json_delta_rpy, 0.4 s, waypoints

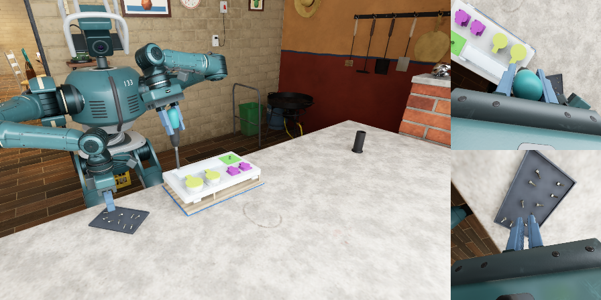R 452 -137 51, 0 0 -100, 100 -9 1, 9. L 494 77 260, 32 12 -94, 35 -94 -1, 35. Base. Camera 1163 -209 530, -74 51 -43, 57 82 -1

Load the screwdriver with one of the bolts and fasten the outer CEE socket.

{"right": {"position": {"x": 0.2, "y": 0.3, "z": -2.3}, "rotation": {"roll": 0.1, "pitch": -0.2, "yaw": 0.0}}, "left": {"position": {"x": -0.3, "y": -0.1, "z": 0.9}, "grip": 0.00}, "base": {"forward": 0.1, "left": -0.2, "turn_left": 0.0}}
